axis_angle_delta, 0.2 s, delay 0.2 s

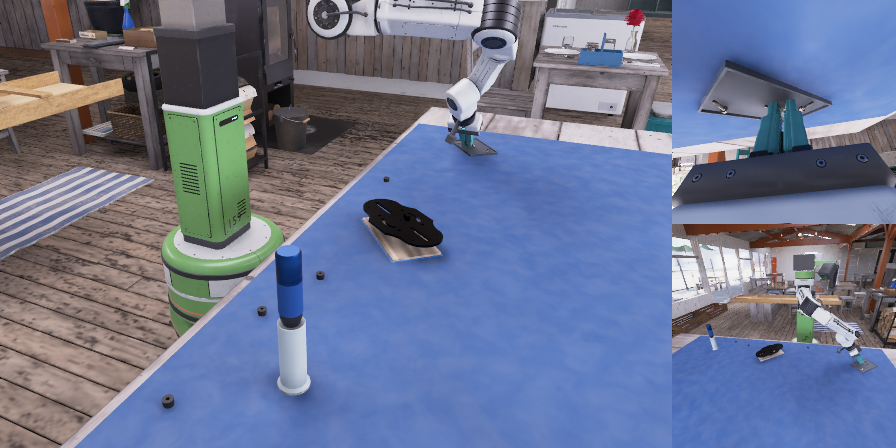R 597 434 26, 3 64 -77, -100 4 0, 8. Base. Camera 899 -1212 557, -37 81 -46, 91 42 0

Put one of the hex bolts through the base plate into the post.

position: 1.6 -3.2 3.3; rotation: -0.27 0.08 -0.96 14.9; gripper: 0.0
base: 0.0 0.0 0.0
